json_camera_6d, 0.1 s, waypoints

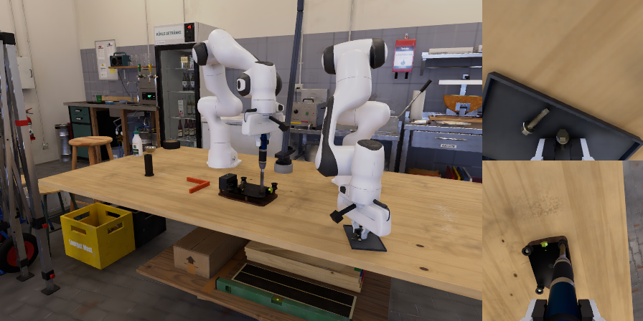R 82 -69 1142, 0 97 24, -68 18 -71, 30. L 370 223 955, 0 97 25, -32 -24 92, 14. Camera 1229, 0 -97 -25
{"right": {"position": [0.082, -0.069, 1.142], "rotation": [0.734, 0.159, -0.661, -0.679, 0.178, -0.712], "gripper": 0.030}, "left": {"position": [0.370, 0.223, 0.955], "rotation": [-0.947, 0.077, -0.313, -0.322, -0.238, 0.916], "gripper": 0.014}}

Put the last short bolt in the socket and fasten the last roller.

{"right": {"position": [0.082, -0.069, 1.142], "rotation": [0.734, 0.158, -0.661, -0.679, 0.179, -0.712], "gripper": 0.000}, "left": {"position": [0.370, 0.223, 0.955], "rotation": [-0.947, 0.076, -0.314, -0.323, -0.237, 0.916], "gripper": 0.000}}
